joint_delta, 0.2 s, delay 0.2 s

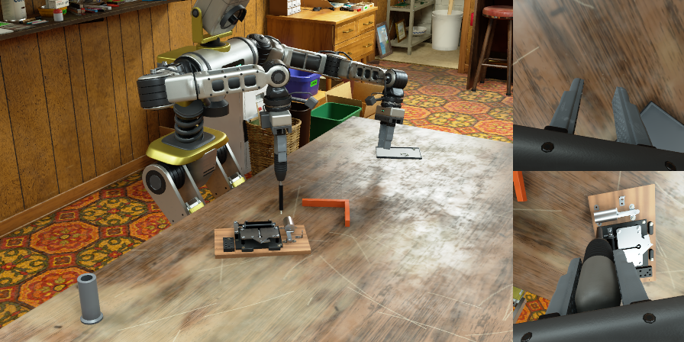R joints 111 59 -101 101 -78 92 2, 445 -286 221, 4 3 -100, 64 -77 0, 32. L joints 62 52 -61 83 -91 86 -108, 496 276 73, 0 -30 -95, -73 66 -21, 32. Torso joints 347. Base. Camera 1278 -1694 853, -50 78 -38, 84 53 -2

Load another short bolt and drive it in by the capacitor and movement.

R501500501500501501500468 L528516454425398524326500 B500500500
